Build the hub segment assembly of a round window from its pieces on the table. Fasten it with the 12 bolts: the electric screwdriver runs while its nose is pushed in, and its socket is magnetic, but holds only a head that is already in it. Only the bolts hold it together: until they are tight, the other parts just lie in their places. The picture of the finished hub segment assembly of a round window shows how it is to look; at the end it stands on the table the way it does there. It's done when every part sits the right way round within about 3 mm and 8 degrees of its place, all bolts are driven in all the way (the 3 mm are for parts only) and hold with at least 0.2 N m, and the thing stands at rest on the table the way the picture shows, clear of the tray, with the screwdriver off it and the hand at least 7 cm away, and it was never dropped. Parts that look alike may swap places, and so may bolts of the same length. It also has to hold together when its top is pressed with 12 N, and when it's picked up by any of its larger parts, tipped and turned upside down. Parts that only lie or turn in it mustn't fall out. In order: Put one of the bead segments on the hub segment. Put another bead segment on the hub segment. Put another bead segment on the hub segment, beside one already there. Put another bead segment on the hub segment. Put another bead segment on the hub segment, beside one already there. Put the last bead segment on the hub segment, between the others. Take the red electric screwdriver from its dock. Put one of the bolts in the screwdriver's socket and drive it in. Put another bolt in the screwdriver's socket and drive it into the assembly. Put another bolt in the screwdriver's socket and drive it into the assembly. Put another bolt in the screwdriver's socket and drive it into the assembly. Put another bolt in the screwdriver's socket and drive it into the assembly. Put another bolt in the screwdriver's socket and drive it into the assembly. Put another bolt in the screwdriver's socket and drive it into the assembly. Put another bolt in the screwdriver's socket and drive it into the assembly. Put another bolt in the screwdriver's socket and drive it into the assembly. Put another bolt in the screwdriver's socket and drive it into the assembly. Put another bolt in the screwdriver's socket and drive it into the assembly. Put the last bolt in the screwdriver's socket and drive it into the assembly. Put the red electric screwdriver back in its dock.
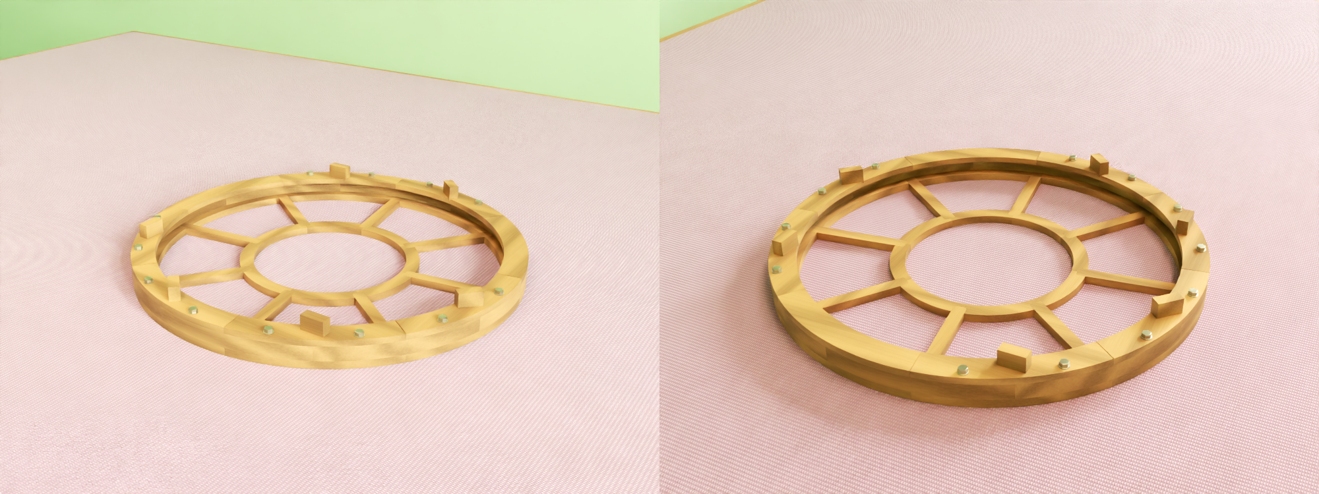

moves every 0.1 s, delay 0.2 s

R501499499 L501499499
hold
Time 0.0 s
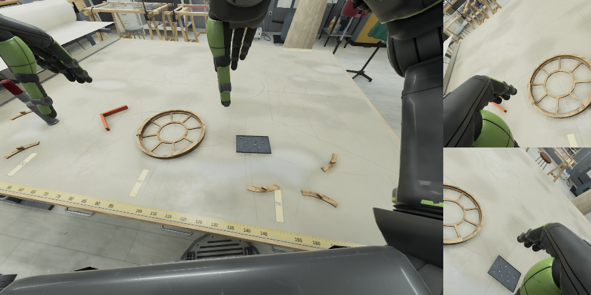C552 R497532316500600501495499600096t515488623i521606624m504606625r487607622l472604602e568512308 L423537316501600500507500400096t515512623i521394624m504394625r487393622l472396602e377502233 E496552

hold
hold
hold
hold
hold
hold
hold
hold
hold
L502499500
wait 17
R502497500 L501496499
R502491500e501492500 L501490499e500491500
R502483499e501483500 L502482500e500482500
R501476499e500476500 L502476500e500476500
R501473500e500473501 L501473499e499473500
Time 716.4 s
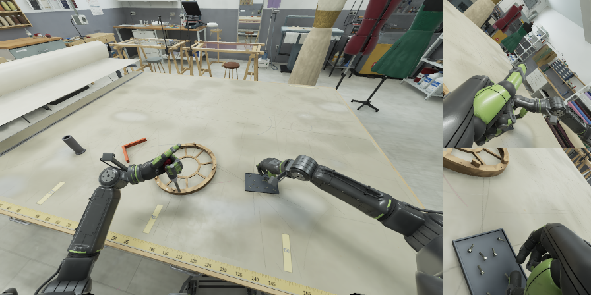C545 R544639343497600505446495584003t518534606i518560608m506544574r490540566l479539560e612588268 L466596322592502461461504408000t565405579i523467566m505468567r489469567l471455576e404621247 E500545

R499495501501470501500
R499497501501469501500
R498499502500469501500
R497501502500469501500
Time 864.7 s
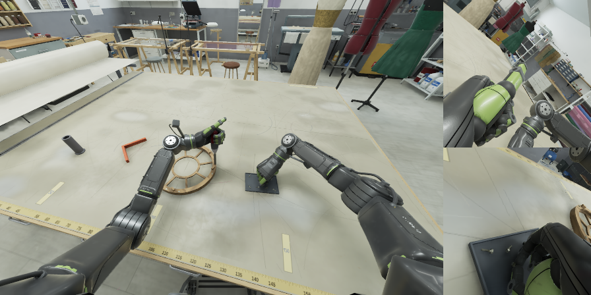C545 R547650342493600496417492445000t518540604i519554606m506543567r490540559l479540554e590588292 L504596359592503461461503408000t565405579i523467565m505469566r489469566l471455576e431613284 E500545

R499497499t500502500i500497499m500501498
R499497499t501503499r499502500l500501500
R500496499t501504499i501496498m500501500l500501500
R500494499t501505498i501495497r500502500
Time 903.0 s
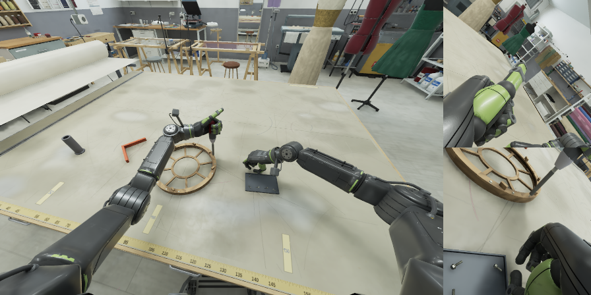C545 R533642354493600504418492556002t517535606i518559607m506543574r490540566l479539559e603584282 L502594373592504461461504408000t565405579i523467565m505469565r489469566l471455576e431602296 E500545

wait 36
L499501498
L499503498
L499505499
L500506499
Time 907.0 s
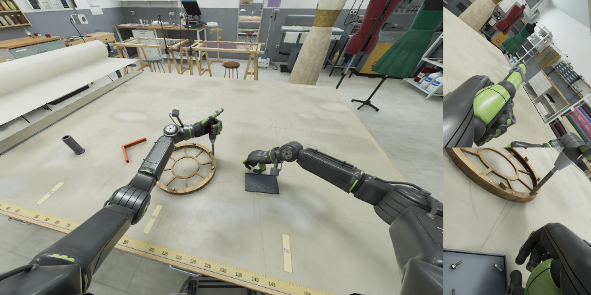C545 R533642354493600504418492556002t517535606i518559607m506543574r490540566l479539559e603584282 L501595373592504461461504408000t565405579i523467565m505469565r489469566l471455576e431602295 E500545

R499499499 L499505499
L499505499
L498505499
L498506499r499497494
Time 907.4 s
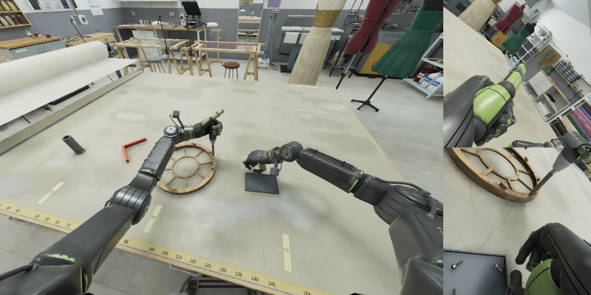C545 R533642354493600504418492556002t517535606i518559607m506543574r490540566l479539559e603584283 L502596373592504461461504408000t565405579i523467565m505469565r489469566l471455576e431602296 E500545

hold
hold
L499506500
hold
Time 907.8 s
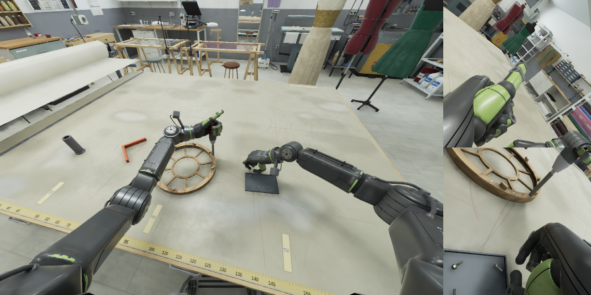C545 R533642354493600504418492556002t517535606i518559607m506543574r490540566l479539559e603584283 L502596373592505461461504408000t565405579i523467565m505469565r489470566l472455576e431602296 E500545

L498505499
L498506499
hold
hold
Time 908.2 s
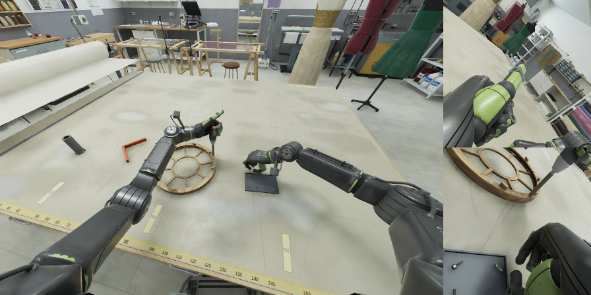C545 R533642355493600504418492556002t517535606i518559607m506543574r490540566l479539559e603584283 L502597373592505461461504408000t565405579i523467565m505469565r489470566l472455576e431602296 E500545

hold
hold
L498506499
hold
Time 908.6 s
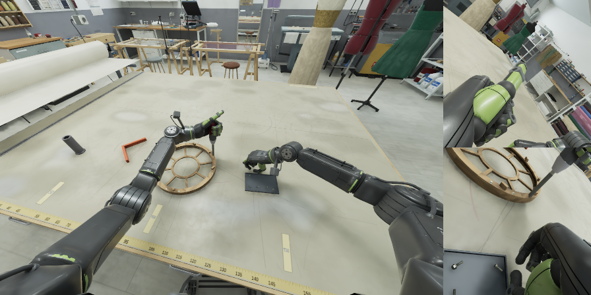C545 R533642355493600504418492556002t517535606i518559607m506543574r490540566l479539559e603584283 L502597373592505461461504408000t565405579i523467565m505469565r489470566l472455576e431602296 E500545

hold
L498506499
hold
hold
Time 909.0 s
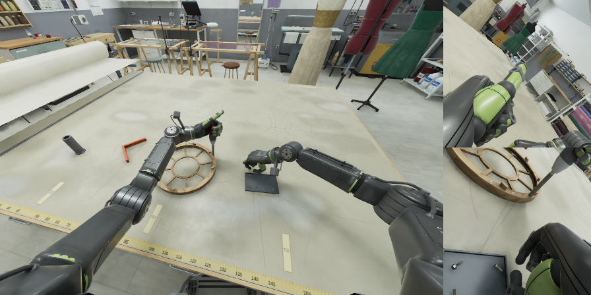C545 R533642355493600504418492556002t517535606i518559607m506543574r490540566l479539559e603584283 L502597373592505461461504408000t565405579i523467565m505469565r489470566l472455576e431602296 E500545

L498506499
hold
hold
hold
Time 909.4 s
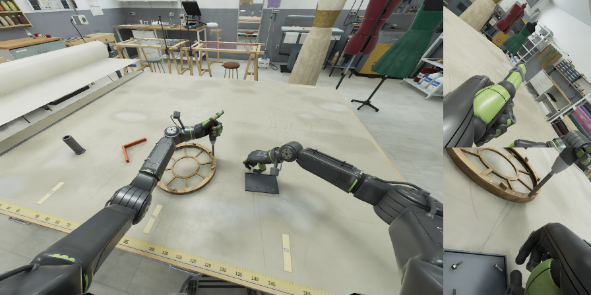C545 R533642355493600504418492556002t517535606i518559607m506543574r490540566l479539559e603584283 L502597373592505461461504408000t565405579i523467565m505469565r489470566l472455576e431602296 E500545

L498506499
hold
hold
L498506499
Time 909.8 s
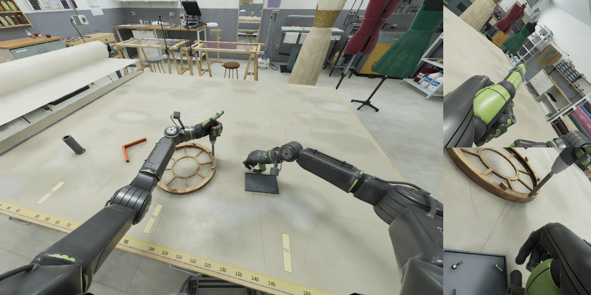C545 R533642355493600504418492556002t517535606i518559607m506543574r490540566l479539559e603584283 L502597373592505461461504408000t565405579i523467565m505469565r489470566l472455576e431602296 E500545

hold
hold
L498506499
hold
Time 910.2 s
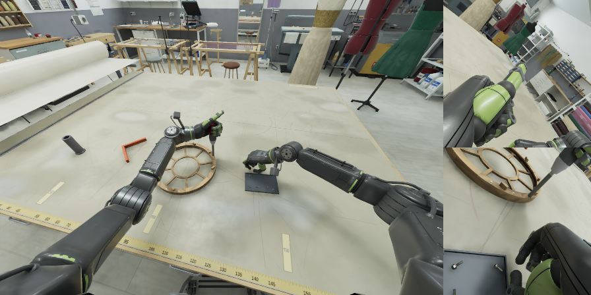C545 R533642355493600504418492556002t517535606i518559607m506543574r490540566l479539559e603584283 L502597373592505461461504408000t565405579i523467564m505469565r489470566l472455576e431602296 E500545

hold
L498506499
hold
hold
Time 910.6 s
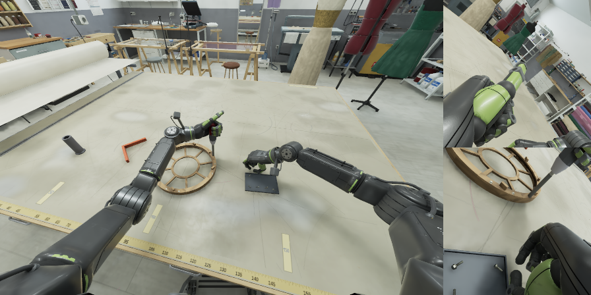C545 R533642355493600504418492556002t517535606i518559607m506543574r490540566l479539559e603584283 L502597373592505461461504408000t565405579i523467564m505469565r489470566l472455576e432602296 E500545

hold
L498506498
hold
hold
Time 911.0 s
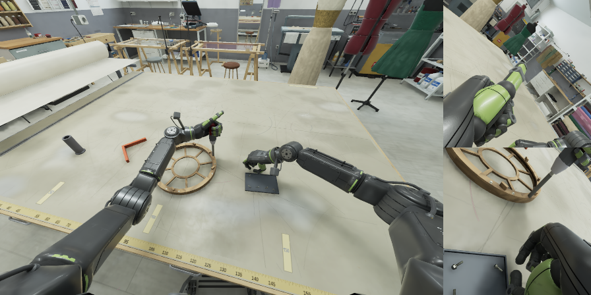C545 R533642355493600504418492556002t517535606i518559607m506543574r490540566l479539559e603584283 L502597373592505461461504408000t565405579i523467565m505469565r489470566l471455576e431602296 E500545

hold
hold
hold
hold
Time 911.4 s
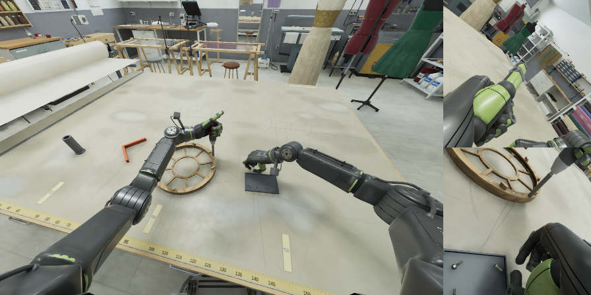C545 R533642355493600504418492556002t517535606i518559607m506543574r490540566l479539559e603584283 L502597373592505461461504408000t565405579i523467565m505469565r489470566l471455576e431602296 E500545

Le540509495
hold
hold
hold
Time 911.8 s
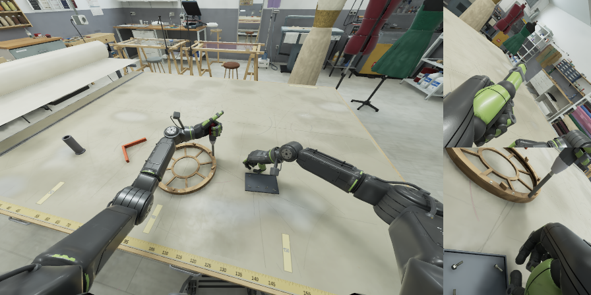C545 R533642355493600504418492556002t517535606i518559607m506543574r490540566l479539559e603584283 L502597373592505461461505408000t565405579i523467564m505469565r489470566l472455576e436603296 E500545

hold
L498506499
hold
hold
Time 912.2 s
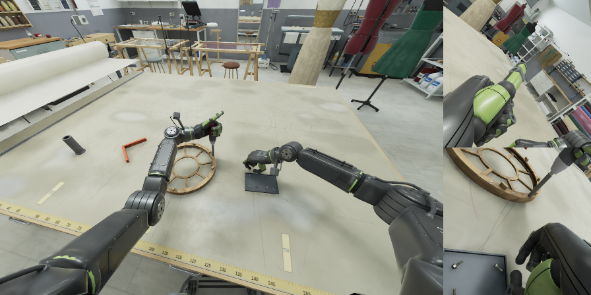C545 R533642355493600504418492556002t517535606i518559607m506543574r490540566l479539559e603584283 L502598373592505461461505408000t565405579i523467564m505469565r489470566l472455576e441604295 E500545

hold
hold
hold
hold
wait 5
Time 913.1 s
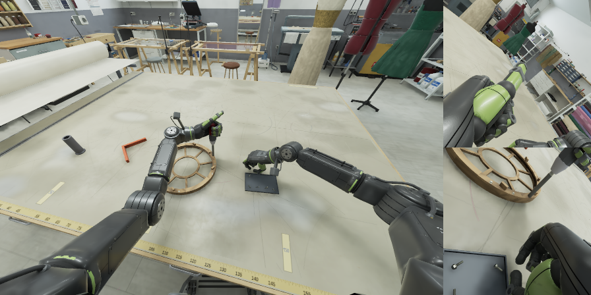C545 R533642355493600504418492556002t517535606i518559607m506543574r490540566l479539559e603584283 L502598373592505461461504408000t565405579i523467564m505469565r489470566l472455576e441604295 E500545

hold
hold
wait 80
R502497497499499498500t499488500i498512500
R506494492498496494500t498480504i497523506 L498504499
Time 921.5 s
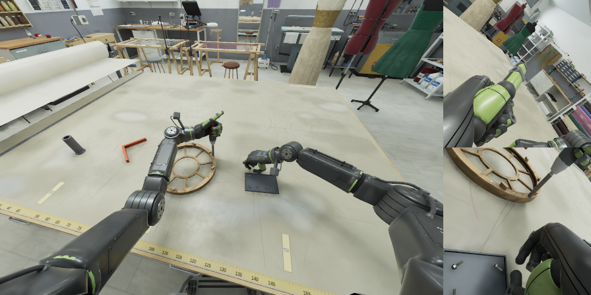C545 R533642355493600504418492556002t517535606i518559607m506543574r490540566l479539559e603584283 L502598373592505461461504408000t565405579i523467564m505469565r489470566l472455576e441604295 E500545

R509492488496493492500t499480512i496530517 L498503499
R510491486496493492500t499475517i498536515 L498501499
R510492486496493492500t499471512 L499500498
R509493487496493492500t500477505 L499499498
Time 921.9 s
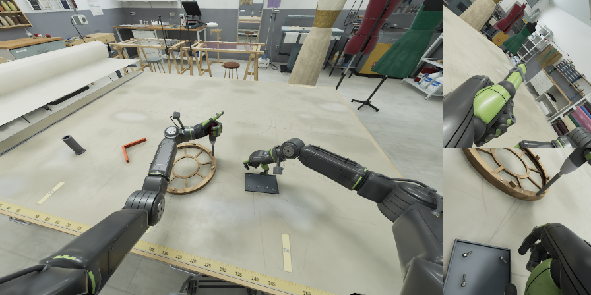C545 R536640351501600500414501550035t516515615i514587621m506543574r490540566l479539559e604582283 L502597373592505461461504408000t565405579i523467564m505469565r489470566l472455576e441604295 E500545

R506498489497494493500t500487499 L499499498
R503507493t500496499
R501512497
R500510499
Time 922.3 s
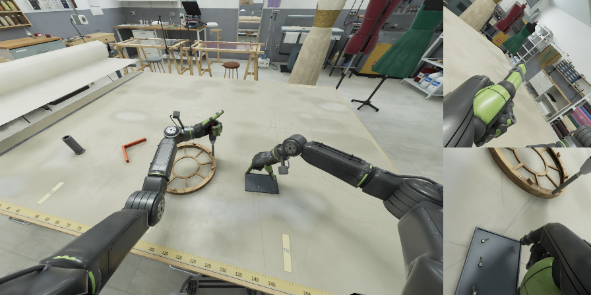C545 R540639345512599496410513542070t516489623i515604624m506543574r490540566l479539559e605578283 L502596373592505461461504408000t565405579i523467564m505469565r489470566l471455576e441604294 E500545

R500505499
R500502498
R501500497
R502499497
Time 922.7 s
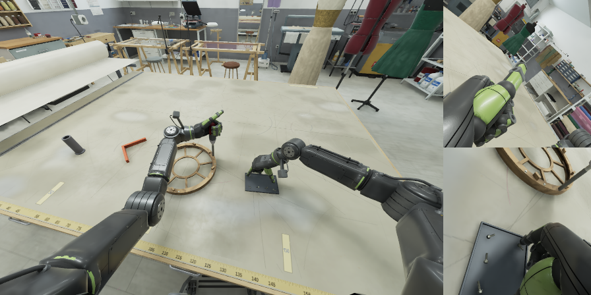C545 R541643345512599495410513542071t515488623i515604624m506543574r490540566l479539559e605580283 L502596373592505461461504408000t565405579i523467564m505469565r489470566l471455576e441604294 E500545

R502498497
R501498496
R502498496
R502499498
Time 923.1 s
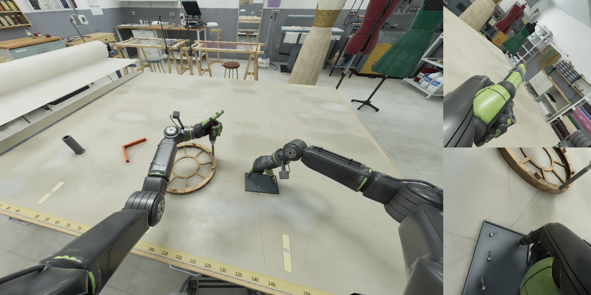C545 R542643344512599495410513542071t515488623i515604624m506543574r490540566l479539559e606580282 L502596373592505461461504408000t565405579i523467564m505469565r489470566l471455576e441604294 E500545

R501497499
R499494499
R498488500t499511501i500488501
R496483503500499501500
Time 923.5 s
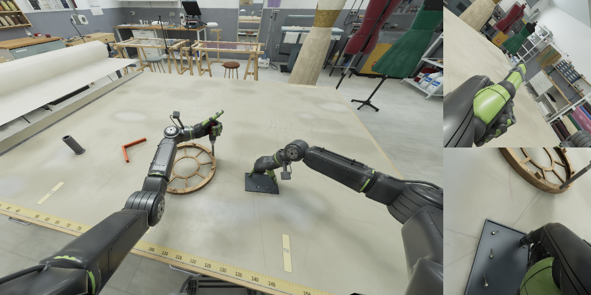C545 R543642343512599495410513542071t515488623i515604624m506543574r490540566l479539559e607580281 L502596373592505461461504408000t565405579i523467564m505469565r489470566l471455576e441604294 E500545

R492486509502497505500t500513501i500487500
R485495518504494511500t500510497i500489489
R483505521505493512500t501511490i501487483
R485514517504495510500t501513483i501490484
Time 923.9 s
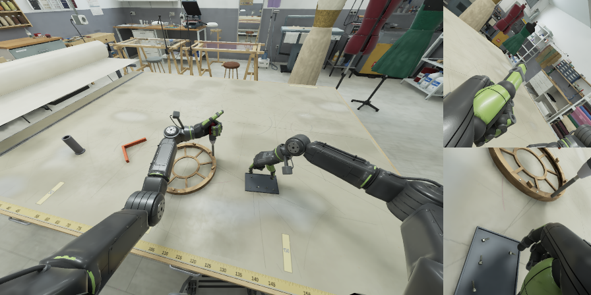C545 R540637347506600498408507539051t515500624i515590625m506543574r490540566l479539559e607578282 L502596373592505461461504408000t565405579i523467564m505469565r489470566l471455576e441604294 E500545

R490514510503497507500t501509485i502491491
R496507503t501511491i502490498
R499501500t501511497i502488500
Rt501510499i501488500
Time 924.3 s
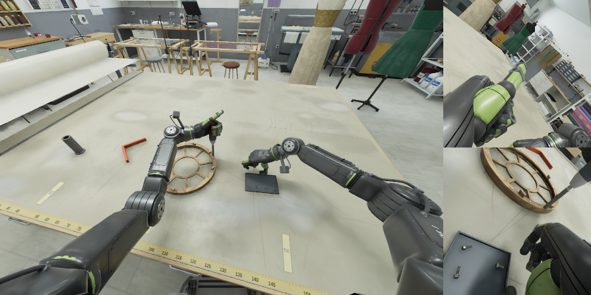C545 R535642353493600503406492533027t516516607i517573607m506543574r490540566l479539559e601585284 L502596373592505461461504408000t565405579i523467564m505469565r489470566l471455576e441604294 E500545

Rt500509500i500495500
Rt500506500i500495500
Rt500504500
Ri500499500
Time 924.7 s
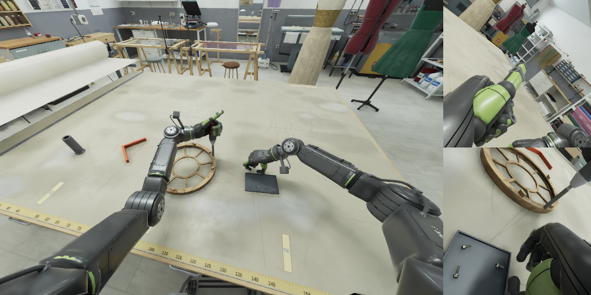C545 R535642354493600503406492533011t517527607i518564608m506543574r490540566l479539559e601585285 L502596373592505461461504408000t565405579i523467564m505469565r489470566l471455576e441604294 E500545

Rt500498498i501496498m500501499r500500499l500500499
Rt500502498i501493497m501500497r500500497l500500497
Rt500504498i501492497
Rm500500497r500500497l501500497
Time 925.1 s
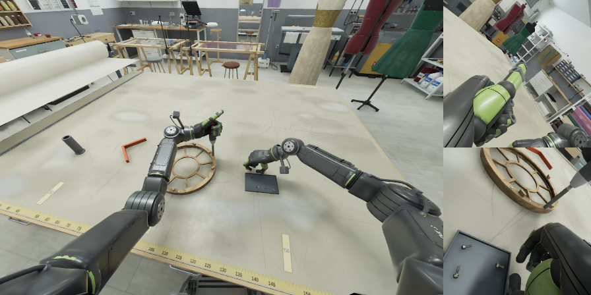C545 R535642354493600503406492533008t517529606i518560607m506543573r490540566l479539559e601585284 L502596373592505461461504408000t565405579i523467564m505469565r489470566l471455576e441604294 E500545

Rt501504499m500500497r500500497l501501498
Rt500501501i499506503m500500502r500500502l500500502
Rt500500502i499506503m500501504
Rl500500503
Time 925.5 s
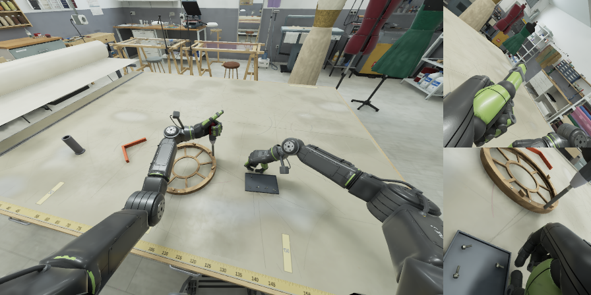C545 R535642354493600503406492533000t518535604i519554605m506543569r490540562l479540555e601585284 L502596373592505461461504408000t565405579i523467564m505469565r489470566l471455576e441604294 E500545

Rm500500502r500500502l500500502
Rm500500501
hold
hold
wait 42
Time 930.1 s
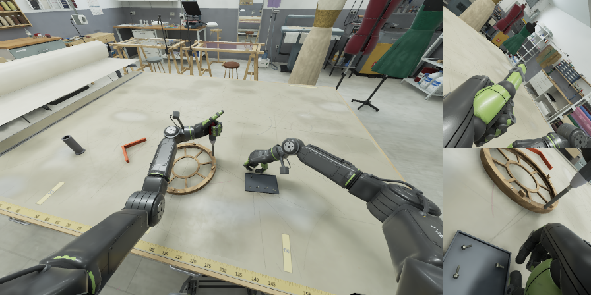C545 R535642354493600503406492533003t517534606i518560608m507544574r490540566l479539559e601585284 L502596373592505461461504408000t565405579i523467564m505469565r489470566l471455576e441604294 E500545

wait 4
R498503497500501500500
R496508494500502500500e500501499
R495511493499503500500
R496510494500504500500
R497508495
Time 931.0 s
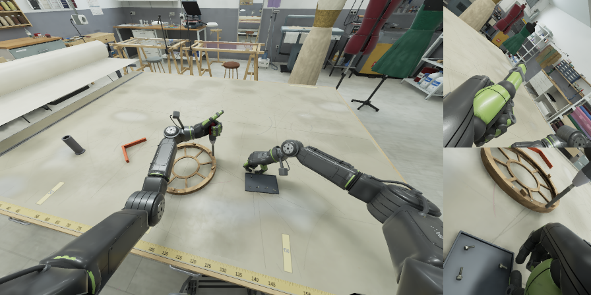C545 R534644352493600503406492534003t517534606i518560608m507544574r490540566l479539559e601585284 L502597373592505461461504408000t565405579i523467564m505469565r489470566l471455576e441604294 E500545

R498504498500501500500
R498502499
R499502499
R499502499
